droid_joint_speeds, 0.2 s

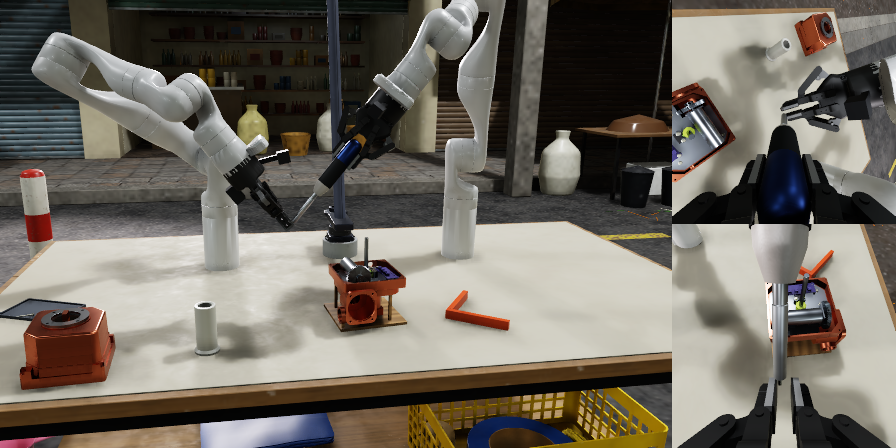R joints -59 56 -92 118 32 48 48, 400 -188 213, 0 61 -79, 100 1 1, 12. L joints 10 14 -23 98 -36 52 7, 397 -50 343, 0 -64 -77, -35 -72 60, 32. Camera 1592 -265 513, -96 15 -25, 16 99 0

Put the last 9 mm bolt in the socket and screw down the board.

[-0.16, 0.02, -0.13, -0.11, -0.08, 0.23, 0.12, 0.86, 0.00, 0.00, 0.00, 0.00, 0.00, 0.00, 0.00, 0.74]
